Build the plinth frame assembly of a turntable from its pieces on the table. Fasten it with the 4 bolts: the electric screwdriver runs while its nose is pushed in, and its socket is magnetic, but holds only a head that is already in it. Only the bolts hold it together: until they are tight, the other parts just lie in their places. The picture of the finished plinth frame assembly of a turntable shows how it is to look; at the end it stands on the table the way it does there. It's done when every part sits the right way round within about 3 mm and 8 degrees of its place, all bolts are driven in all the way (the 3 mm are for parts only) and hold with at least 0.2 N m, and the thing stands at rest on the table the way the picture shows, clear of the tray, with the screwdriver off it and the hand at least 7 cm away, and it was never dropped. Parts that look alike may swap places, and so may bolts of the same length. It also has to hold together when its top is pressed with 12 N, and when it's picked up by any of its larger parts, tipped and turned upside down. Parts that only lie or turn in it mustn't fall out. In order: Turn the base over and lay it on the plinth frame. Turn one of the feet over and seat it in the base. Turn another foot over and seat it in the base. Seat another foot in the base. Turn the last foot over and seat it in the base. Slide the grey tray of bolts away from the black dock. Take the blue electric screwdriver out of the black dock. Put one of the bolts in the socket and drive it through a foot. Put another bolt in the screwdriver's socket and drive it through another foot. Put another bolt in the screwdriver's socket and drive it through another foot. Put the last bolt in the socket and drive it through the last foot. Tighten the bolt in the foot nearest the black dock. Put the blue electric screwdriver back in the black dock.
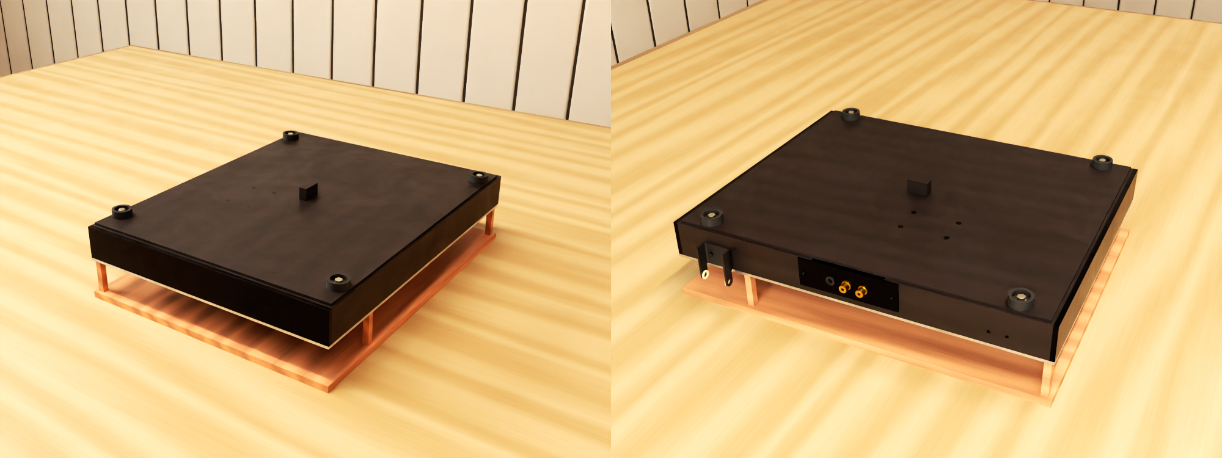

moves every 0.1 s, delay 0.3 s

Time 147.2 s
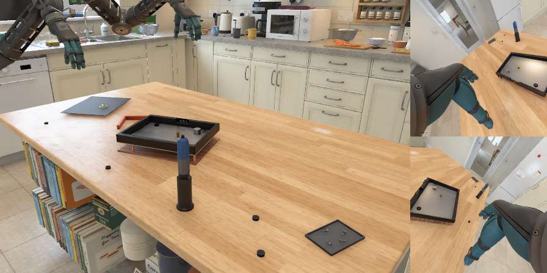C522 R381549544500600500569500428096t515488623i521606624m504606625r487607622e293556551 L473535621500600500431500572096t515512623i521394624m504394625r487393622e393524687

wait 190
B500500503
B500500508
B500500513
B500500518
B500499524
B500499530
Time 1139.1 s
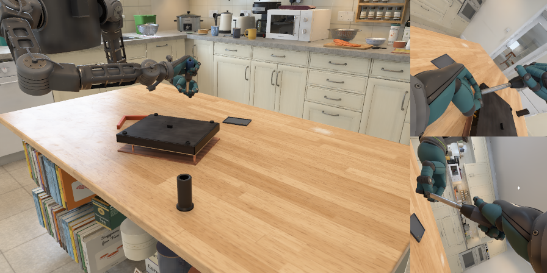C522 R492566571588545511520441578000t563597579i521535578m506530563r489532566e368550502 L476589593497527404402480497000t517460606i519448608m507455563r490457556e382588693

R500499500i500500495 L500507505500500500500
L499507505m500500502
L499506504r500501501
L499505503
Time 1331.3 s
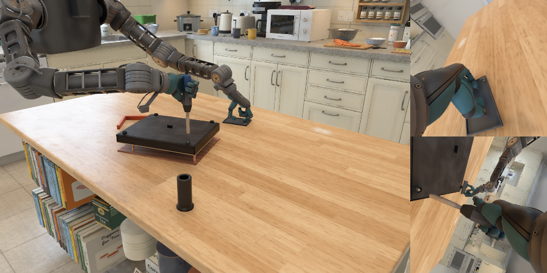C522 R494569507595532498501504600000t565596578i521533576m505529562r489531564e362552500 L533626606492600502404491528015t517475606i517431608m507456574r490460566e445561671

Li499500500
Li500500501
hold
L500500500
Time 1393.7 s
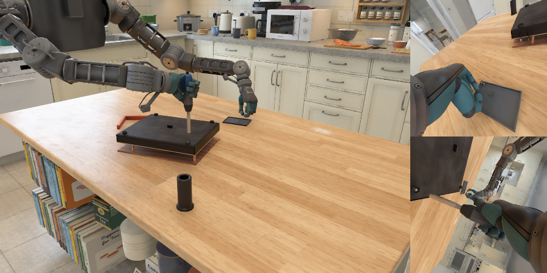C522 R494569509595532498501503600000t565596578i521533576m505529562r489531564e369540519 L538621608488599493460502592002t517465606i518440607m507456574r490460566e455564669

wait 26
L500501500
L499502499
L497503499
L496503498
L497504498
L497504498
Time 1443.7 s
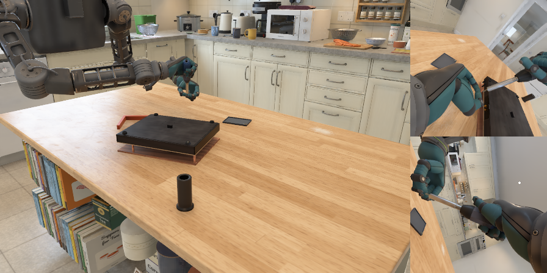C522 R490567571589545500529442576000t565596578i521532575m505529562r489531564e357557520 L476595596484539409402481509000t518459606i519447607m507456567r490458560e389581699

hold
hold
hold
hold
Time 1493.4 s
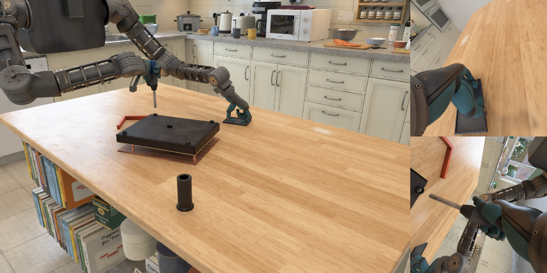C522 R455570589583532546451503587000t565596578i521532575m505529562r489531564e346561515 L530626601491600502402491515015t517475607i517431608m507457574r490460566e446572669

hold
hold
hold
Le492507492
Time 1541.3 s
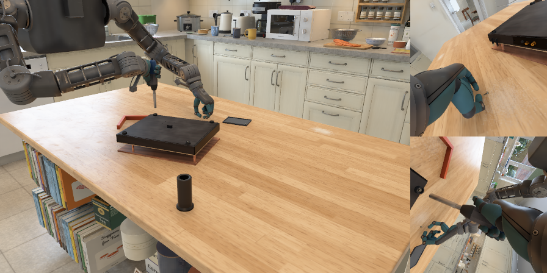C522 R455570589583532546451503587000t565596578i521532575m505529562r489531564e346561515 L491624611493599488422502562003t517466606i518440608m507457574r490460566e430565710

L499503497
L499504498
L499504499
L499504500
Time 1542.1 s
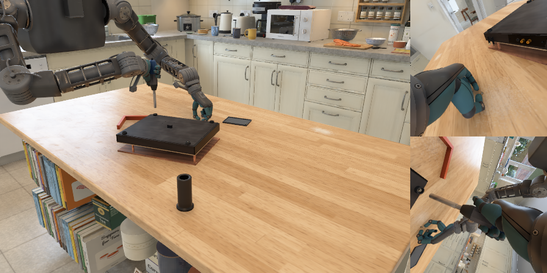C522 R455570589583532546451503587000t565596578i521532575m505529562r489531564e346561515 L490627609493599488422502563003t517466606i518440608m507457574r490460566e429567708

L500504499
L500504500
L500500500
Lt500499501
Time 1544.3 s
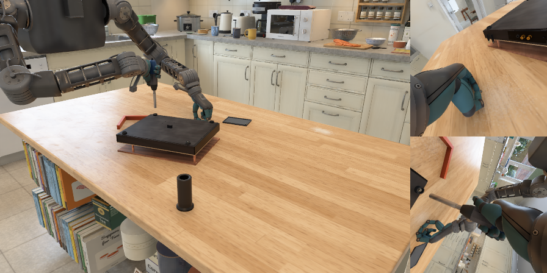C522 R455570589583532546451503587000t565596578i521532575m505529562r489531564e346561515 L490629609493599488422502563000t518460603i519446605m507457571r490460563e428567707

hold
Lm500499499r500498499
L499505500r500499501
Lm500500501
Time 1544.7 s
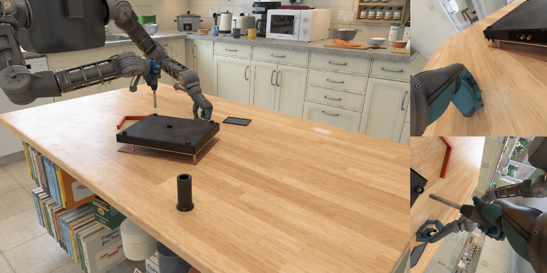C522 R455570589583532546451503587000t565596578i521532575m505529562r489531564e346561515 L490629609493599488422502563000t518460603i519447605m507456567r490460559e428567707

hold
Lr500500501
hold
hold
Lm500500501
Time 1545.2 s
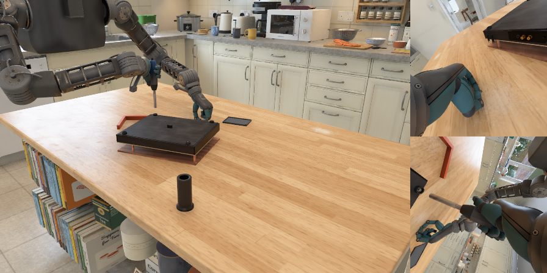C522 R455570589583532546451503587000t565596578i521532575m505529562r489531564e346561515 L490629609493599488422502563000t518460603i519446605m507456567r490458559e428568707

hold
Le495505497
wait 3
L499503500
L499500500
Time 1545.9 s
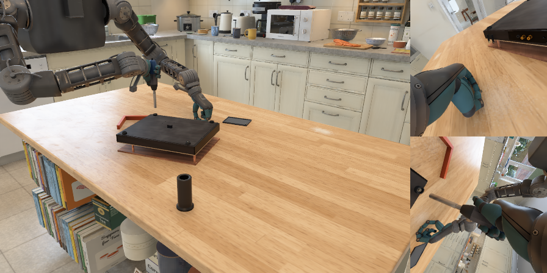C522 R455570589583532546451503587000t565596578i521532575m505529562r489531564e346561515 L490629609493599488422502563000t518460603i519446605m507456568r490458560e427568707

L499496500t500499501i500501501
L499492500
L500488500t500498499i500502499
L501486500t500496499i500503499m500500499r500500499
L502489499i501504498m500499498
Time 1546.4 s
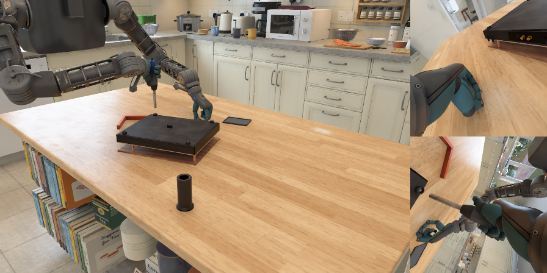C522 R455570589583532546451503587000t565596578i521532575m505529562r489531564e346561515 L490629609493599488422502563000t518460605i519446606m507456568r490458560e427568707

L501495499t501495498m500500497r500500498
Lt501494497i501506497m500500497r500499498
Lm500499498
Lr500499498
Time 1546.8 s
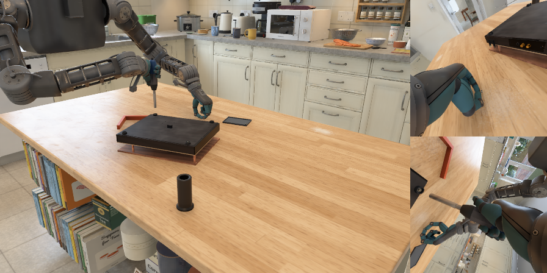C522 R455570589583532546451503587000t565596578i521532575m505529562r489531564e346561515 L490624609493599488422502563000t518460605i519447607m507456567r490458559e428567708

Lm500499499
hold
hold
hold
hold
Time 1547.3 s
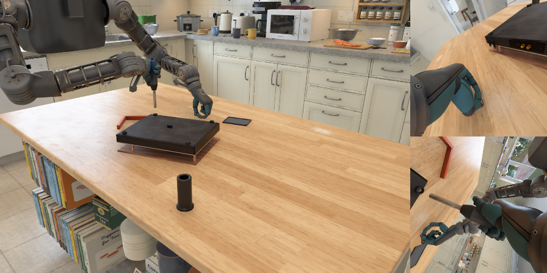C522 R455570589583532546451503587000t565596578i521532575m505529562r489531564e346561515 L490624609493599488422502563000t518460606i519447607m507455563r490457556e428567708

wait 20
L500499500
R504497498501501501500 L499496500498499501500
R508494496503503502500 L498492500496498502500
R514491493505506503500 L497488499494496504500
R518490490507509504500 L497485498491494506500
R523488488509512505500 L495485498488492508500
R525489486510513506500 L494485497486490509500
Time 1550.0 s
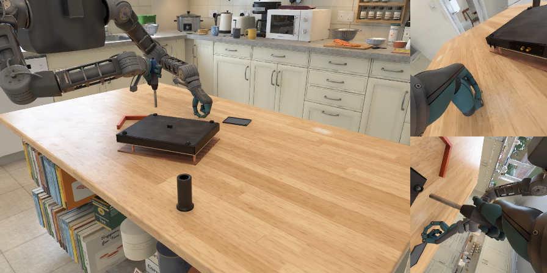C522 R456569588584532545452501588000t565596578i521532575m505529562r489531564e346561516 L489622609492599486421502562000t518460606i519447607m507455563r490457556e428567709

R525491487511514506500 L492487497486490509500
R524493486511514506500 L492488497486490509500
R522494487512514505500 L492488497486490509500
R521495486511514505500 L492488498486490509500
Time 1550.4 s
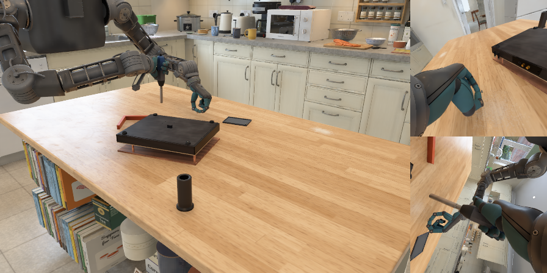C522 R464566584587532537464490593000t565596578i521532575m505529562r489531564e349561517 L488617608485595472416503554000t518460606i519447607m507455563r490457556e423567711

R521496487511514506500 L492488497485490509500
R521496487511514506500 L492489496485490509500
R521496488512514506500 L491489496485490509500
R519497488511514506500 L490489496486490509500
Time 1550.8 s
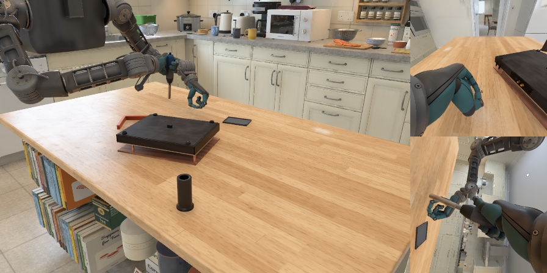C522 R475563577591534524486470594000t565596578i521532575m505529562r489531564e351562519 L484611606479583449408500540000t518460606i519447607m507455563r490457556e415570711

R517498489511514506500 L490489496486490509500
R515500489511514506500 L491489496486491508500
R513503493510512505500 L492487495487491508500
R510506497508510504500 L493486493488492507500
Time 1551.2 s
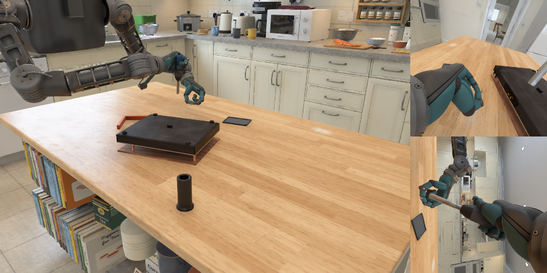C522 R483562572591539512508455589000t565596578i521532575m505529562r489531564e353561520 L480605603477568430404495527000t518460606i519447607m507455563r490457556e405573710

R506510502505507503500 L495486491491494505500
R503512504503504502500 L497488490494496504500
R501511506501502501500 L499490491
R500508506 L499492494
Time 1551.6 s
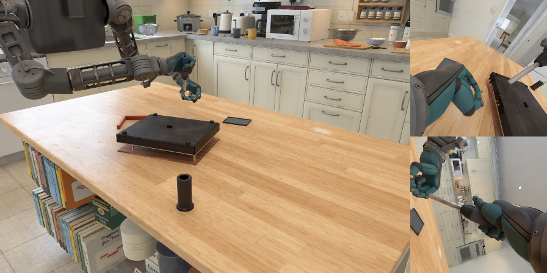C522 R488563569590544503524445580000t565596578i521532575m505529562r489531564e356557519 L477600601480553418402489517000t518460606i519447607m507455563r490457556e395576707

R499503503 L500496497
hold
hold
R501500500501500501500
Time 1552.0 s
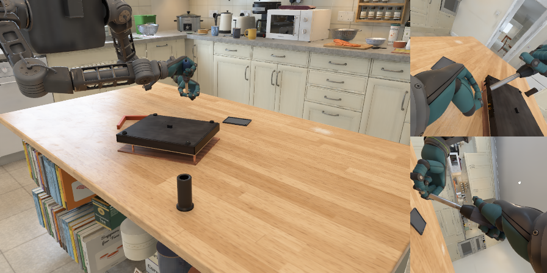C522 R489567571589545500529443576000t565596578i521532575m505529562r489531564e356556518 L476595597482546413402485513000t518460606i519447607m507455563r490457556e393578703

hold
hold
R500499499500500500500
hold
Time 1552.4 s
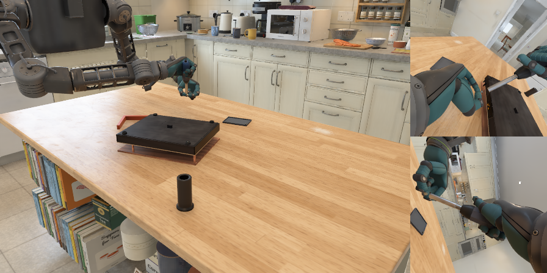C522 R489568571589546500530443576000t565596578i521532575m505529562r489531564e356556518 L476595597482546413402485513000t518460606i519447607m507455563r490457556e393579703

hold
hold
hold
hold
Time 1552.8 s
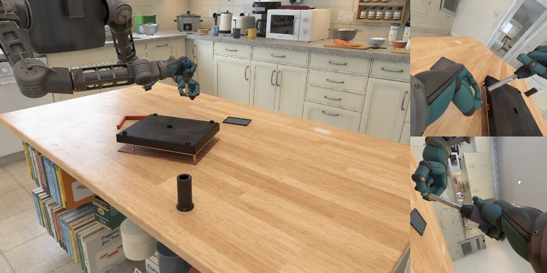C522 R489568571589546500530442576000t565596578i521532575m505529562r489531564e356556518 L476595597482546413402485513000t518460606i519447607m507455563r490457556e393579703

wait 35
Li501505498
hold
hold
Lt501493496
Li501505497
hold
hold
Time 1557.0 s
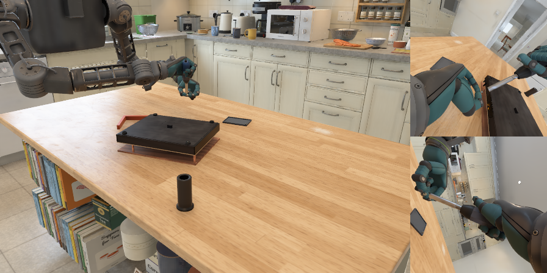C522 R489568571589546500530442576000t565596578i521532575m505529562r489531564e356556518 L476595597482546413402485513000t518460606i519447607m507455563r490457556e393579703

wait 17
L500498499499499501500
L499497497498498502500
L498496496496498503500
L498495495495497503500
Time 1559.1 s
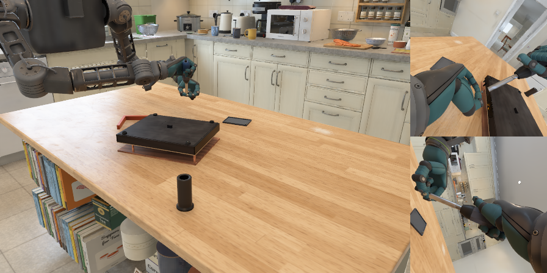C522 R489568571589546500530442576000t565596578i521532575m505529562r489531564e356556518 L476595597482546413402485513000t518460606i519447607m507455563r490457556e393579703

R501500500 L498494496496497503500
L498495496497498502500
L499497497
hold
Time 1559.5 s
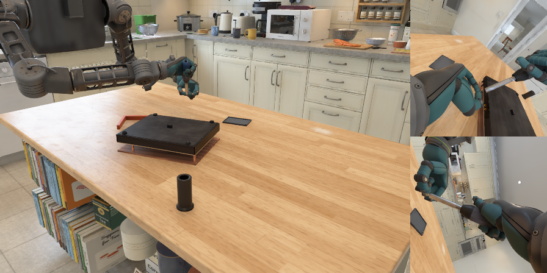C522 R489568571589546500530442576000t565596578i521532575m505529562r489531564e356556518 L475593596483541411402482511000t518460606i519447607m507455563r490457556e391580701

L501498499
hold
L500499499
L499500498
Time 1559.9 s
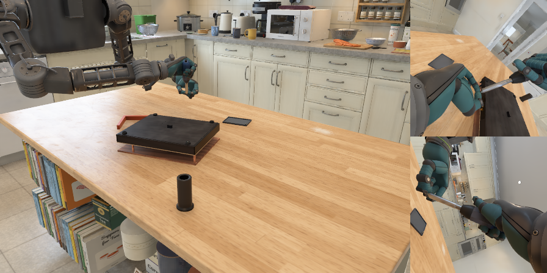C522 R489568571589546500530442576000t565596578i521532575m505529562r489531564e356556519 L475592594484539409402481509000t517459606i519447607m507455563r490457556e390580700

hold
L499499499
L499498500
hold
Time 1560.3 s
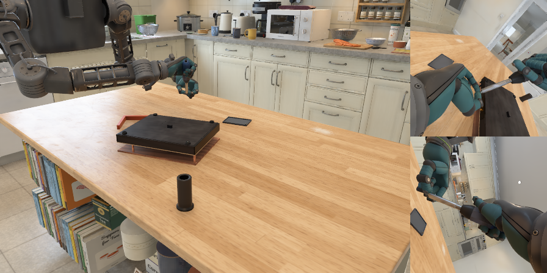C522 R489568571589546500530442576000t565596578i521532575m505529562r489531564e356556519 L475592594484539409402481509000t517459606i519447607m507455563r490457556e390581699

L501498500
L502499499
hold
hold
